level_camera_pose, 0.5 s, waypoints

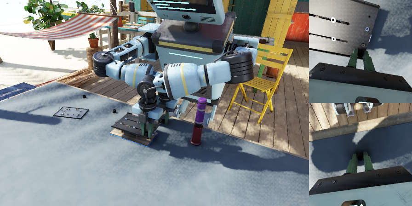R 66 554 856, 0 100 0, 90 0 -43, 19. L -12 501 676, 0 100 0, 90 0 -43, 18. Base. Camera 566, 2 47 88, 100 -4 0
R516639464500600500590500457019 L497625419500600500590500457018 B500500500

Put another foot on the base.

R516639464500600500590500457009 L497624419501600500590499457033
